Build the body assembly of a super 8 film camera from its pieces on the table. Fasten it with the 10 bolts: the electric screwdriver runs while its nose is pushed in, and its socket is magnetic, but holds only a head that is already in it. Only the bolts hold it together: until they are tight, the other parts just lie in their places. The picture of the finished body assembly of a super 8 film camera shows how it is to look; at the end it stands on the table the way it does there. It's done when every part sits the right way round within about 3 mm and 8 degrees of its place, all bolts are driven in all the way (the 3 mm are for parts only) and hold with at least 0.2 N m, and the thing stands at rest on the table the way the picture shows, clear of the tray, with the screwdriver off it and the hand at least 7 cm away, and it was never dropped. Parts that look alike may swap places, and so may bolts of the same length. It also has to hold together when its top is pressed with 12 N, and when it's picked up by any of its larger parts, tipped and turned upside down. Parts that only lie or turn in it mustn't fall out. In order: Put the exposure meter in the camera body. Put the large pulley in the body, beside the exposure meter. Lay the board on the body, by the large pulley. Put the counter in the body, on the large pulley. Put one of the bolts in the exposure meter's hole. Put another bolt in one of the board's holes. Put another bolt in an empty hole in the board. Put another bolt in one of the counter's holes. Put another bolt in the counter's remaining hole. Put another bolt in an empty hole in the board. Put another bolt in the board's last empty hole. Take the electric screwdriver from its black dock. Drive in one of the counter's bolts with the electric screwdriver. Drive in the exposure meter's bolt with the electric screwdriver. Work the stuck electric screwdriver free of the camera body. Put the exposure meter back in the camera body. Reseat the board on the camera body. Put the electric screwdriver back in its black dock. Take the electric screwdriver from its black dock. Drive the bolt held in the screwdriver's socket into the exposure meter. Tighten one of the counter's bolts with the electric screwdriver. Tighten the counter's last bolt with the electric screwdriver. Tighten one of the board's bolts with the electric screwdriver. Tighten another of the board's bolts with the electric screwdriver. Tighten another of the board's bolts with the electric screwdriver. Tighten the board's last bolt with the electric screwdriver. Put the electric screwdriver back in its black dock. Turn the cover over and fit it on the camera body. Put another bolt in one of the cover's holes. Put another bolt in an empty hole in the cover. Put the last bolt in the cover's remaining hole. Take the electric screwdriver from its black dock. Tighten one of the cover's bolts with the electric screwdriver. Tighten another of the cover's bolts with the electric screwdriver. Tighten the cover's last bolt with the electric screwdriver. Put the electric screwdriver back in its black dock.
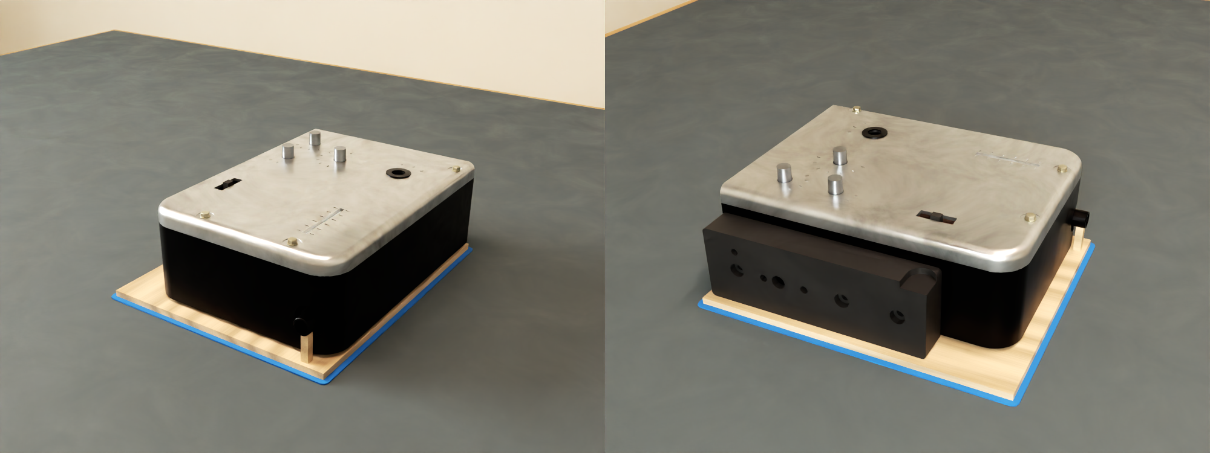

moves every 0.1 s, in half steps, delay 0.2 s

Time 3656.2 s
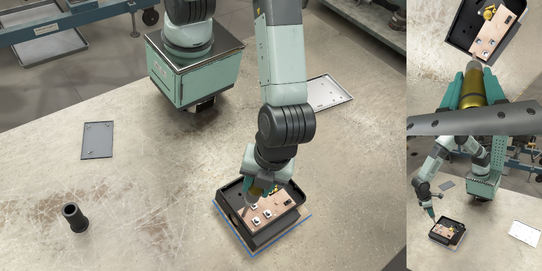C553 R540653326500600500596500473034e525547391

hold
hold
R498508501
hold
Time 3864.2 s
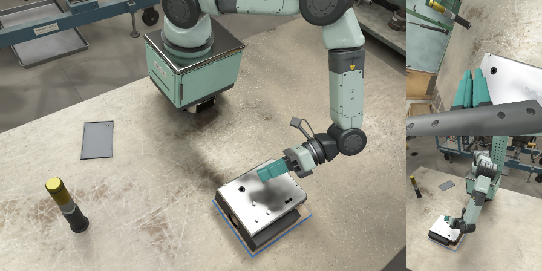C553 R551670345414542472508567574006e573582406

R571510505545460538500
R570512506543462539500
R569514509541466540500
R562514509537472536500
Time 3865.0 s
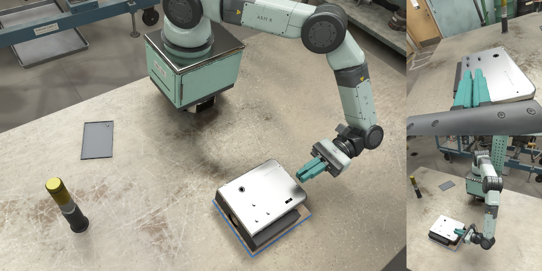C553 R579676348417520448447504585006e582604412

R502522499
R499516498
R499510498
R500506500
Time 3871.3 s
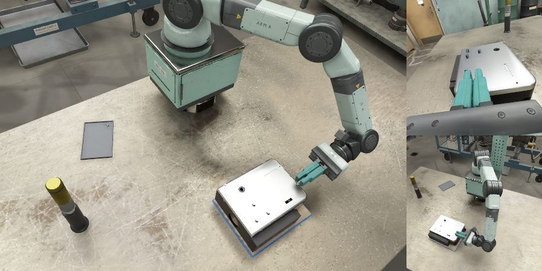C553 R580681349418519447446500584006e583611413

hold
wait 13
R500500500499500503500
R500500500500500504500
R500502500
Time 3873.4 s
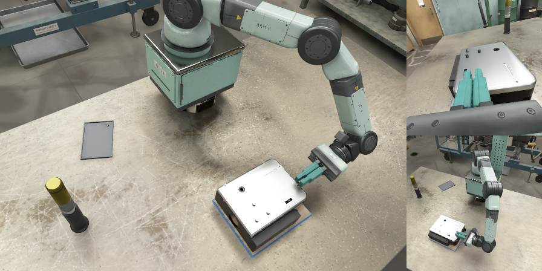C553 R579682349417517447446499584006e583613413

R500504500
hold
hold
hold
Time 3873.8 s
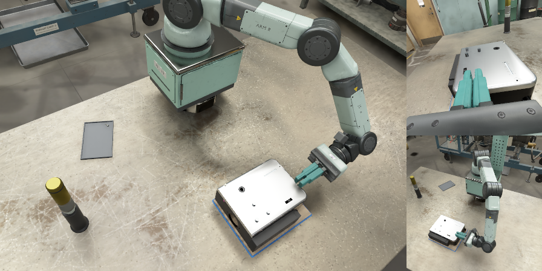C553 R579683349417517447446499584006e583613413

hold
Re505504511
hold
hold
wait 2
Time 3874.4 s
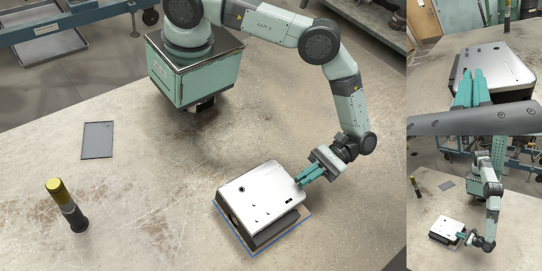C553 R579683349417517447446499584006e583614414

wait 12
R500500500500500500515
R500500500500500500504
hold
hold
hold
hold
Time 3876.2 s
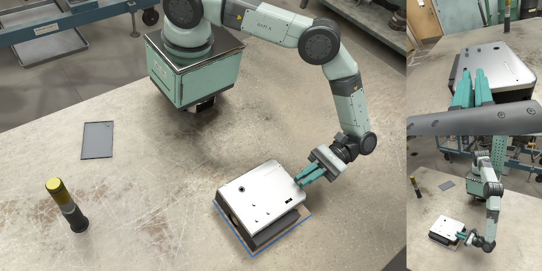C553 R579683349417517447446499584010e583614414

hold
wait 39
R500498500
R500494500
R500486500
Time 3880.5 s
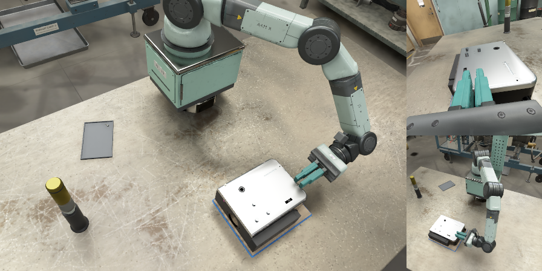C553 R579683349417517447446499584010e583614414

R497480499
R486482500498506497500
R467488499493516493500
R446494496489526486500
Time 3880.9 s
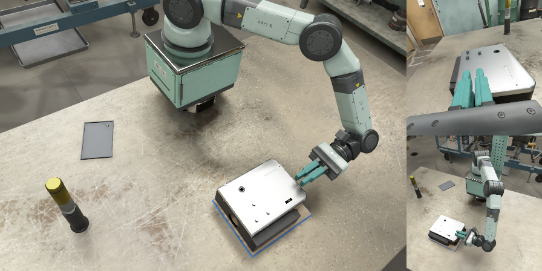C553 R579680349417517447446500584010e583611414

R422496496486536481500
R407496499480544479500
R401498503478548480500
R399500508477550481500
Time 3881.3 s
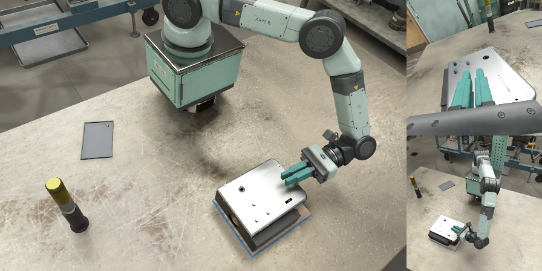C553 R563679348409524468471516594010e579603407

R399500511475550483500
R398500514472550485500
R400500517470550486500
R402502521469550488500
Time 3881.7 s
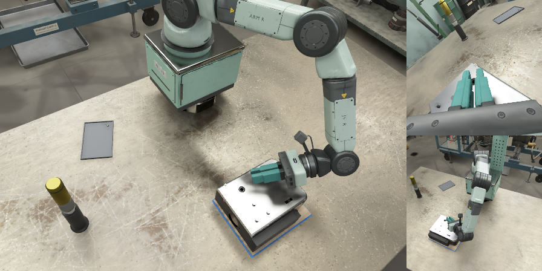C553 R543679350406532493505533594010e574597399

R403502522469550491500
R405502526467550492500
R406502527466550495500
R404502531465552496500
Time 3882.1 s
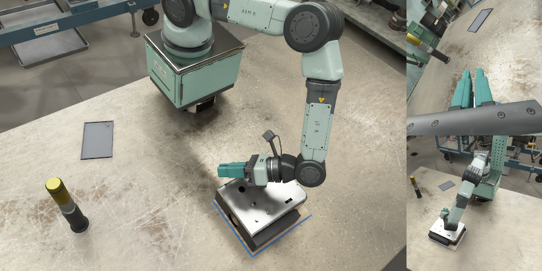C553 R522679354411541519540552576010e565590391

R408504534463552497500
R412504536463550502500
R413504538464550503500
R412506540464552503500
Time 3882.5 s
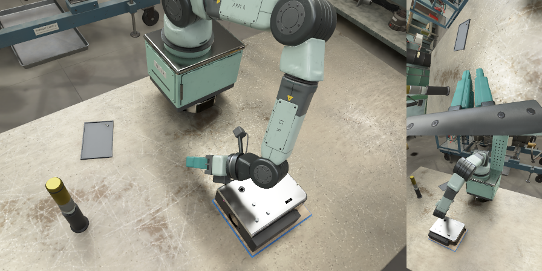C553 R501680361424552539564566538010e556583384

R414508544463554504500
R418508546462554507500
R421506547461554510500
R420508550461554513500
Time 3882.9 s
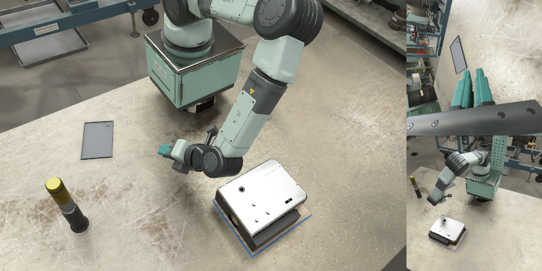C553 R482681370440562551568573492010e545578379

R425510549461554513500
R427512550461556513500
R430512550462556514500
R430512555461556517500
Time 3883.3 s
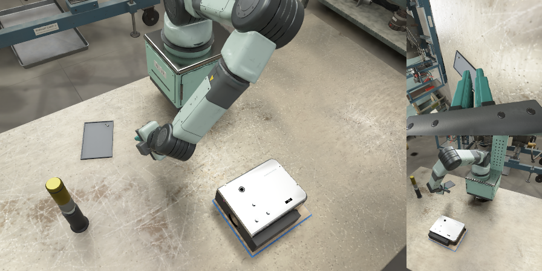C553 R465683381455573552549569446010e534574374

R434510553462556519500
R435510554461558520500
R439512554459558521500
R440514556460558523500
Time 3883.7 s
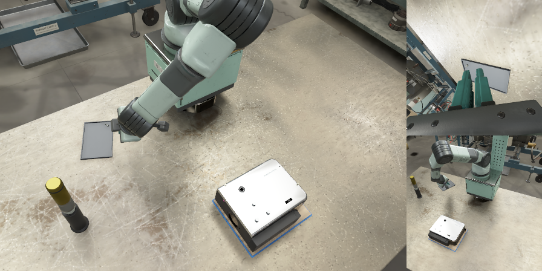C553 R450686393467582547510552415010e519571370

R445516555462558522500
R450516552463556523500
R455514549464552522500
R465510538471540518500
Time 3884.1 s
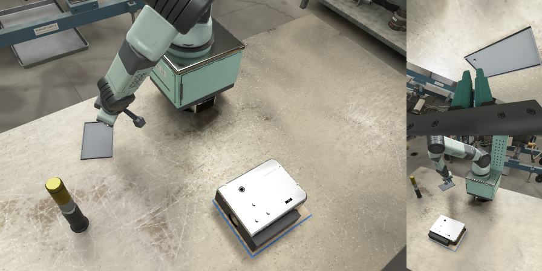C553 R437690406471590533459519411010e488564372

R475506525480528513500
R489506512490514506500
R496508505
R500508500
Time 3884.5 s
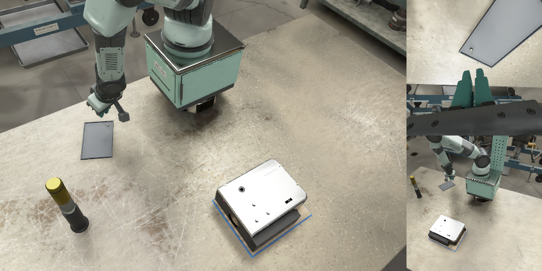C553 R431691412468591525439500421010e469560380

hold
R500502500
hold
hold
hold
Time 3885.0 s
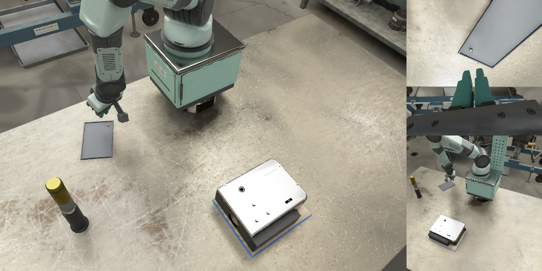C553 R431693412468591525439500421010e468561380

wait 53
R502502499
R502506499
R502514499501502502500
R503522498
R503532498
R502538499
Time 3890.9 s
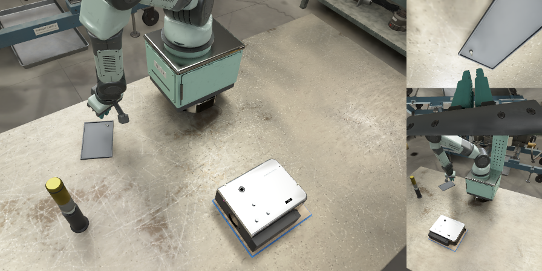C553 R431695412468591526438500421010e467564378

R502536499
R500532500
R500524500
R500514500
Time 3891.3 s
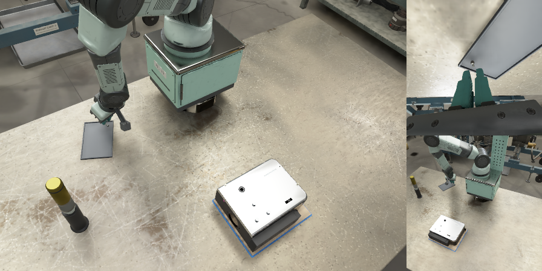C553 R432701412468591526438500422010e464570376

R500508500
hold
hold
R500500500499500498490
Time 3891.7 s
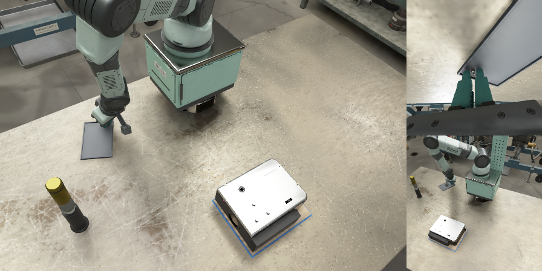C553 R432705412468591526438500422010e461574375

hold
hold
hold
hold
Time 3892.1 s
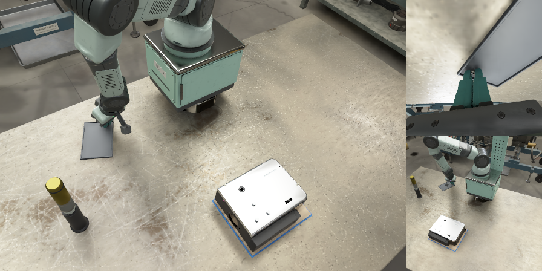C553 R432705412468591525438500422006e460573376

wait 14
R500498500
R497496499
R491496496
R483498492500502500500
R480500491
R481500493
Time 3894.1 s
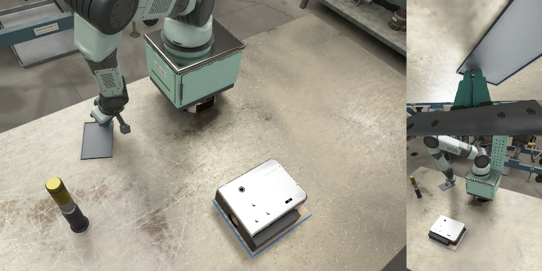C553 R430704411468591525438500422006e461573376

R488502496
R493504497500500500514
R497504499500500500504
R500502500
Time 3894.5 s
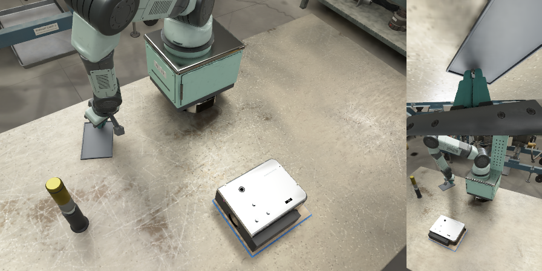C553 R427705410469591526437500422006e461573376

hold
hold
hold
hold
